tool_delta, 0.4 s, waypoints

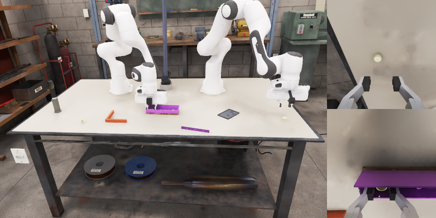R -108 639 1368, 0 100 1, 98 0 -19, 26. L 642 579 1194, 0 100 0, -98 0 19, 40. Camera 674, -2 43 90, 100 5 0

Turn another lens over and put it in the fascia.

R500500488500500500500 L500500500501500500500
